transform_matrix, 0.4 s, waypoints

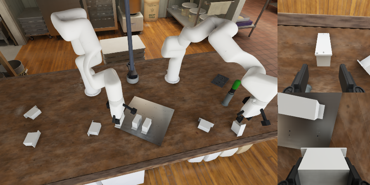R 440 -164 877, -1 2 -100, 89 -46 -2, 66. L 613 532 890, 0 0 -100, 4 -100 0, 55. Camera 989 -172 1624, -68 16 -71, 22 98 0
right matrix: 0.459 0.889 -0.011 0.440 0.888 -0.458 0.025 -0.164 0.017 -0.021 -1.000 0.877; gripper: 0.066
left matrix: 0.999 0.042 -0.004 0.613 0.042 -0.999 0.000 0.532 -0.004 0.000 -1.000 0.890; gripper: 0.055

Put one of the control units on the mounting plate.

right matrix: 0.602 0.798 -0.002 0.403 0.798 -0.602 0.007 -0.113 0.005 -0.006 -1.000 0.856; gripper: 0.056
